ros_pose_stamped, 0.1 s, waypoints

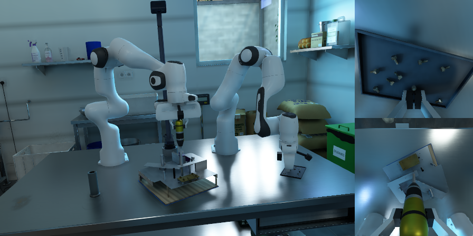R 500 23 302, 2 0 -100, 0 -100 0, 34. L 438 573 17, 0 0 -100, 90 -43 0, 3. Camera 1630 -83 572, -98 9 -20, 10 99 -6
right_pose: {position: {x: 0.5005, y: 0.0234, z: 0.3025}, orientation: {x: -1.000, y: 0.001, z: -0.010, w: 0.001}}
right_gripper: {position: 0.0345}
left_pose: {position: {x: 0.4376, y: 0.5732, z: 0.0175}, orientation: {x: -0.847, y: -0.532, z: -0.001, w: 0.002}}
left_gripper: {position: 0.0025}

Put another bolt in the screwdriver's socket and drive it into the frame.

right_pose: {position: {x: 0.5004, y: 0.0228, z: 0.3010}, orientation: {x: -1.000, y: 0.002, z: -0.005, w: 0.002}}
right_gripper: {position: 0.0246}
left_pose: {position: {x: 0.4377, y: 0.5716, z: 0.0276}, orientation: {x: -0.844, y: -0.536, z: -0.001, w: 0.002}}
left_gripper: {position: 0.0053}
